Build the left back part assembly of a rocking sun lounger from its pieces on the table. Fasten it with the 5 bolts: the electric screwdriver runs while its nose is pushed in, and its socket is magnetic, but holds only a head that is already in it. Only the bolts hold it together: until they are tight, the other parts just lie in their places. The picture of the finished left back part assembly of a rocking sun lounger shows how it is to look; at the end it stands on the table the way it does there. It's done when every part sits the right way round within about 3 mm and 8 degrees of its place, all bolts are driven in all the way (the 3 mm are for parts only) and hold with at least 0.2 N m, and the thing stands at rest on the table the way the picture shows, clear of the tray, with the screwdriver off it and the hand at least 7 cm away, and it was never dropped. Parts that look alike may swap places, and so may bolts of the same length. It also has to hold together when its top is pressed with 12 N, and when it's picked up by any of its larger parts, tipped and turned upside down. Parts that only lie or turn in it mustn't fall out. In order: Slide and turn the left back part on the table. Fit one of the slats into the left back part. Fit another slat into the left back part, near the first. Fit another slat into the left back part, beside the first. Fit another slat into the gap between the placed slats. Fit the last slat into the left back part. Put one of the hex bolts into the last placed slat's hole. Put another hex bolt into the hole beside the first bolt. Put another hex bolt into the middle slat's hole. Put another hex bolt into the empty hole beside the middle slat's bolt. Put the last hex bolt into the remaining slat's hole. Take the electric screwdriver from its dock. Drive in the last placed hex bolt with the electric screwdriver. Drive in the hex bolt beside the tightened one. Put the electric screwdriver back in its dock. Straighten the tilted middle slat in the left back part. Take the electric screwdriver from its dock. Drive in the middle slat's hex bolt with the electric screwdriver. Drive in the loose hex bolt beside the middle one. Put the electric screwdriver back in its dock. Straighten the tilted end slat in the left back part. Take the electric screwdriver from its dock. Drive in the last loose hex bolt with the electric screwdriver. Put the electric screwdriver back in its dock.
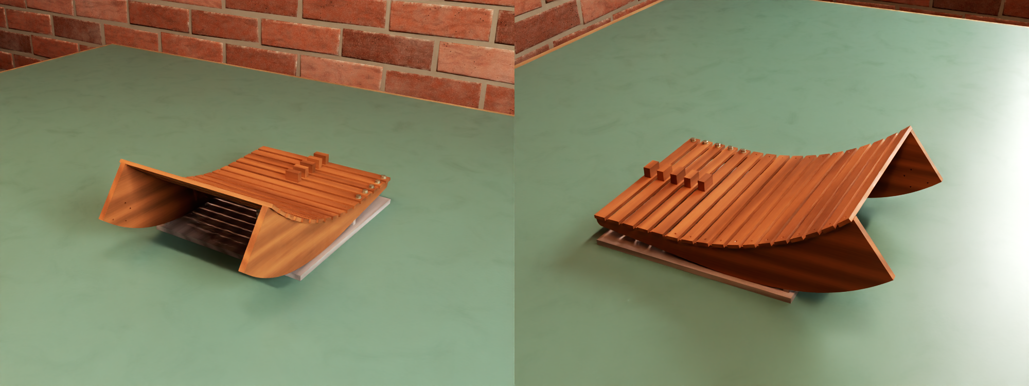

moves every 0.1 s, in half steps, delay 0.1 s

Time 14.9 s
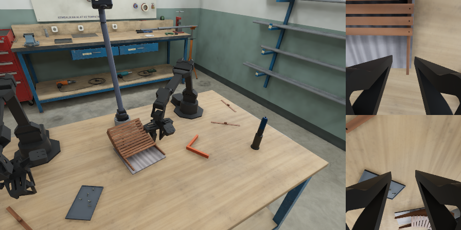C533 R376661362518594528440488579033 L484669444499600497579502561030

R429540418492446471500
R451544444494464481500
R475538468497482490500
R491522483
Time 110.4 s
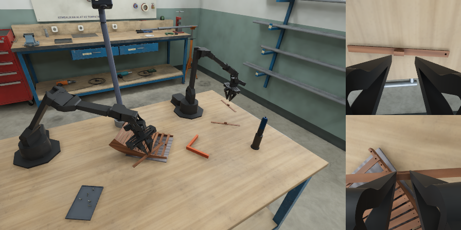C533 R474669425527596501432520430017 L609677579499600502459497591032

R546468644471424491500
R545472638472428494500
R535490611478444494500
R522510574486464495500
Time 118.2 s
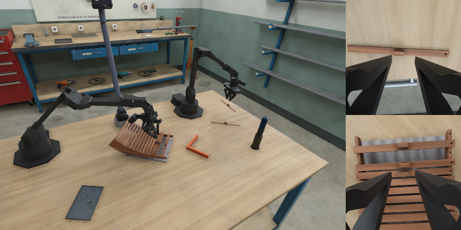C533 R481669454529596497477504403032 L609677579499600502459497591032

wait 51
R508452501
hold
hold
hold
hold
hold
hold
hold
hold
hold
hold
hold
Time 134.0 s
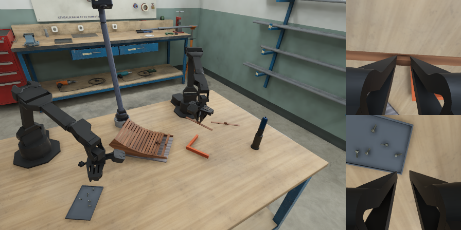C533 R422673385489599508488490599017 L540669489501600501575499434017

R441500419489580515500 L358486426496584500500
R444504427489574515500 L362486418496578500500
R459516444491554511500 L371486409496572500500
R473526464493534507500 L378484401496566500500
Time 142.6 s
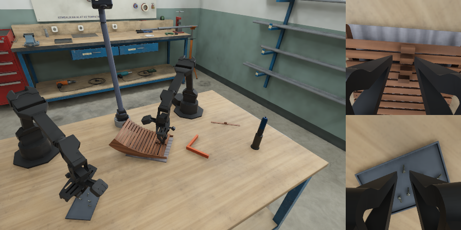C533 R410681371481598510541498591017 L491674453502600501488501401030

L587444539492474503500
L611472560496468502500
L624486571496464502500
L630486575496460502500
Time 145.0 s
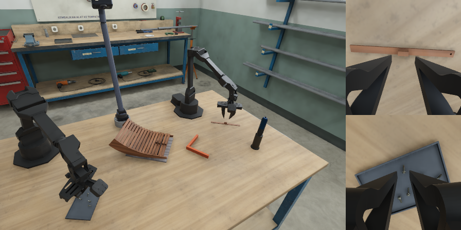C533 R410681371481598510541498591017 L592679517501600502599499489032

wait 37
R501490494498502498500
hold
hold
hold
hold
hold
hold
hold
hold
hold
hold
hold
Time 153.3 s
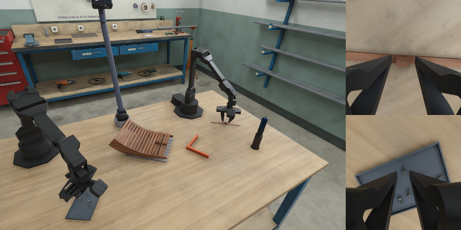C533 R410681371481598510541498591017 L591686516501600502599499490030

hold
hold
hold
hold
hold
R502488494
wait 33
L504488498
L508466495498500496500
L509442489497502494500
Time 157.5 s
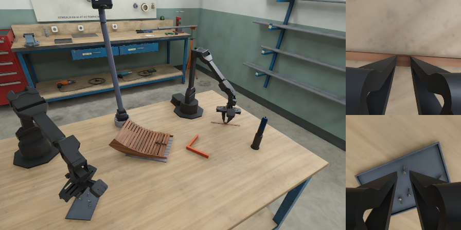C533 R409681371481598511541498591017 L591687516500600502599500490017

L502418476495508492500
L486412457495522492500
L458424432495540494500
L433442412496556496500
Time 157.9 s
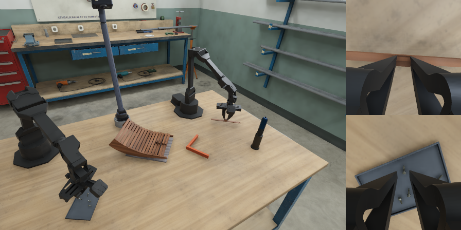C533 R409681371481598511541498591017 L589678514501600502599499485017

L414456398494566496500
L402462397494568496500
L390464404494570496500
L381466414494570498500
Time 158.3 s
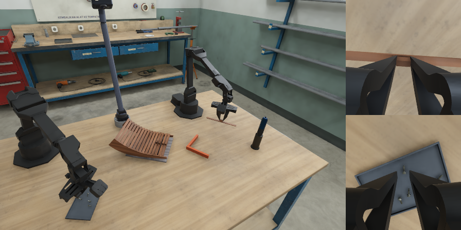C533 R409681371481598511541498591017 L578674502501600501590499456017

L376466421494570498500
L376468423494568498500
L376472423496566498500
L376478419496564500500
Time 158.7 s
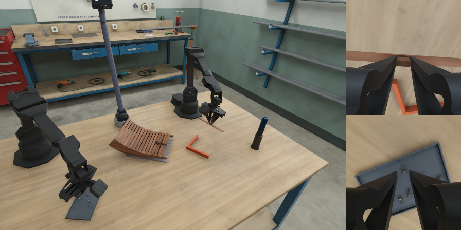C533 R409681371481598511541498591017 L556671489502600501564500424017

L375486417498562500500
L375488415496560500500
L375490415496556500500
L377490413496552500500
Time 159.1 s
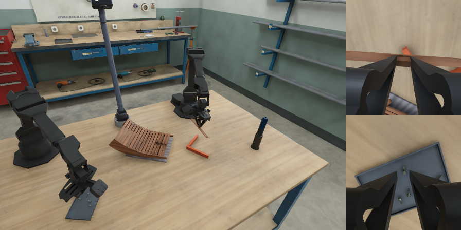C533 R409681371481598511541498591017 L539670479502600501540500408017

L379490411496548500500
L379488409496546500500
L377484407494544499500
L375482409494540501500
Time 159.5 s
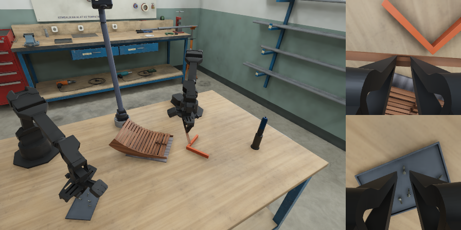C533 R409681371481598511541498591017 L519670465502600501511501401017

L379480411494536501500
L396488425496530502500
L426506448498522500500
L456518470
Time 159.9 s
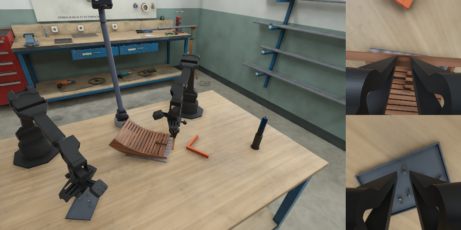C533 R409681371480598511541498591017 L502670453503600500492500400017

L479514484
hold
L493492489
hold
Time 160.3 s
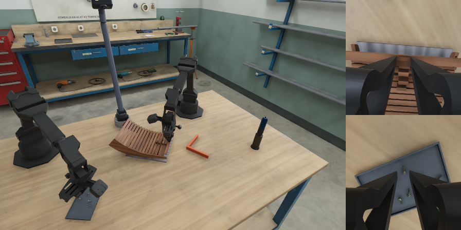C533 R409681371480598511541498591017 L499674451503600501489501401017

hold
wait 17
L497500494
L501512492498500504500
L502518494
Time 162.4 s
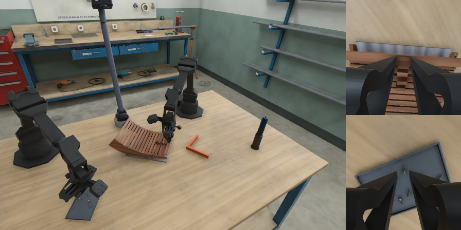C533 R409681371480597511541498591017 L499675450503600500488500401017

L504518496
L504512496
L502508496
L502508496
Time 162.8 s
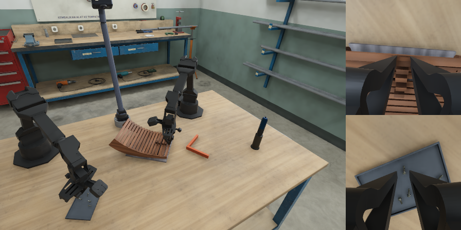C533 R409681371480597511541498591017 L499678450502600501489501401017

L502506498
L502504498
hold
hold
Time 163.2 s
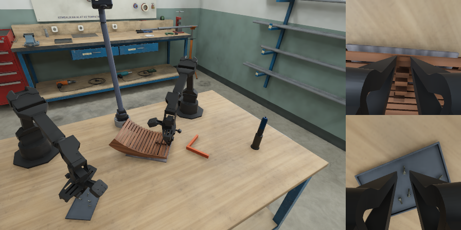C533 R409681371480597511541498591017 L499679450502600501489501401017

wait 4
L502496496498500500514
L502496496498500500513
hold
hold
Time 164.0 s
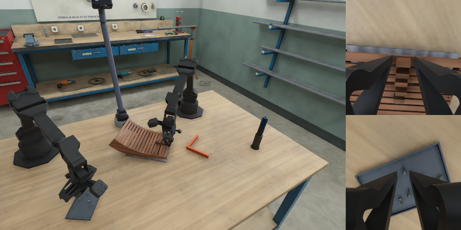C533 R409681371480597511541498591017 L499680450502600501488501401030

L498484496
L495456490494500503500
L493426487490496505500
L491402485485486507503
L493394489481470508492
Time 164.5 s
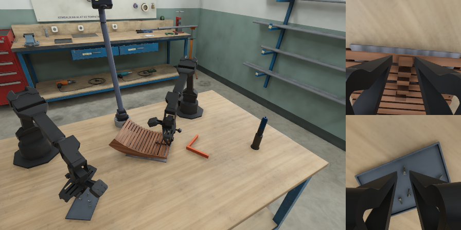C533 R409681371480597511541498591017 L499677451502600502489502401031

L498420498481450510500
L501448506481434512484
L503470512481424514500
L505480514483420517494
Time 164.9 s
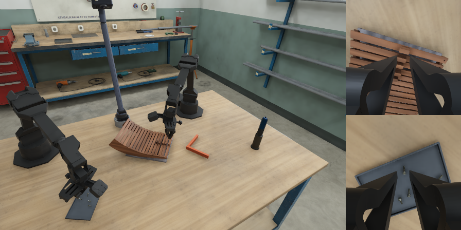C533 R409681371480597511541498591017 L499669451499600495517495402017

L505480514482420521500
L505480514482420523497
L505480512482420523500
L505480512484422525494
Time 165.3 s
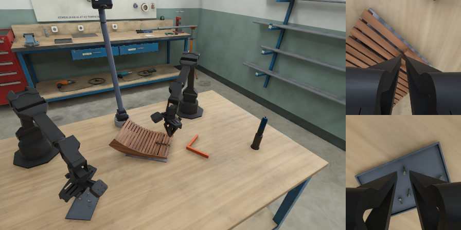C533 R409681371480597511541498591017 L499669455494599485564492423006

L503482512486424525500
L503492510488434523500
L505514506491452517500
L506528502495474510500
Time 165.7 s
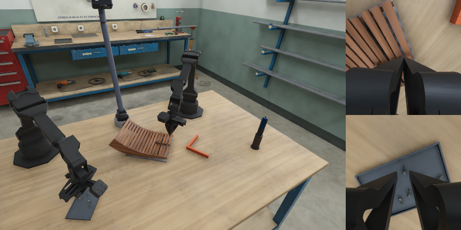C533 R409681371480597511541498591017 L499670457491597479586497450000

L506522499
hold
L504504496498496502500
L502498496
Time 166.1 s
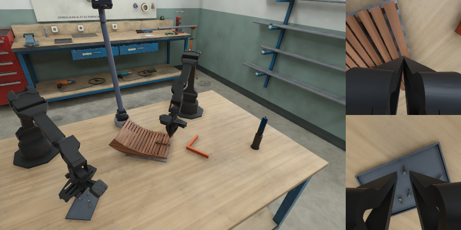C533 R409681371480597511541498591017 L500674458490597477590499456000

hold
hold
hold
hold
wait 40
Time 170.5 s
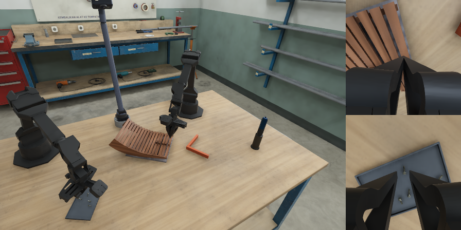C533 R409681371480597511541498591017 L500675458490597477590499456000

hold
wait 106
R506498497 L496498496
R510512499 L490508497498500502500
R512520501 L490516499
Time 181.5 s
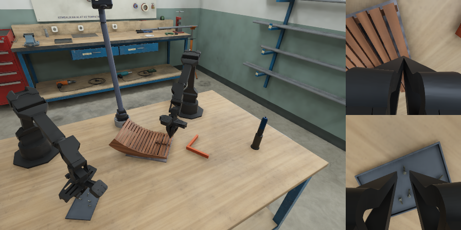C533 R410682371481598510541498591017 L500675458490597477590499457000

R510522503 L490520501
R508516505 L492516499
R508510505 L496510498
R506508504 L498506498
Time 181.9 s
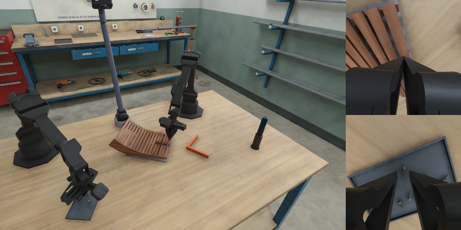C533 R410686371481598510542499591017 L499679458490597477590499456000

R506506504500500498500 L500504500500500500500
L500502500
L500500500
R506498502 L500496498
L500494496498502500500
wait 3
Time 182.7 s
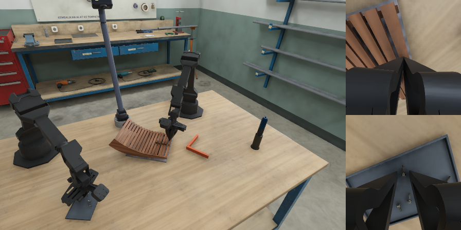C533 R410687371481598510542498591016 L499680458490597478590499456000

hold
hold
hold
hold
hold
hold
R506496501
R508486497496500496500
R509478491497500494484
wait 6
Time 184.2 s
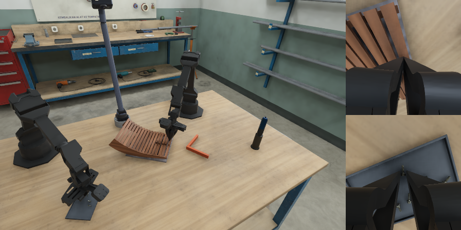C533 R410687371481598511542498591007 L499680458490597478590499456000

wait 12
R509476491
R509460489495500494500
R511440491495498492500
R526418500497494486500
R547402512500490478500
R580412533507484466500
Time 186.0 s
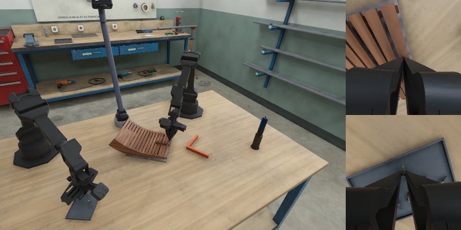C533 R410684372481598511541497591006 L499680458490597478590499456000

R610430555514476457500
R632444573517470447500
R641448584517468439500
R643448586516470435500
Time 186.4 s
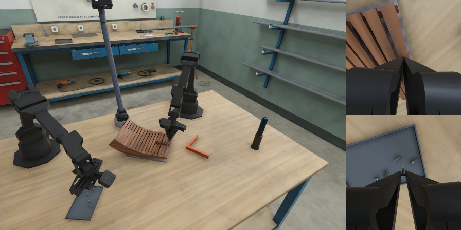C533 R424676381499598520527481594006 L499680458490597478590499456000

R645446587514474431500
R645444587512476427500
R643444588510476425500
R641450588508476424500
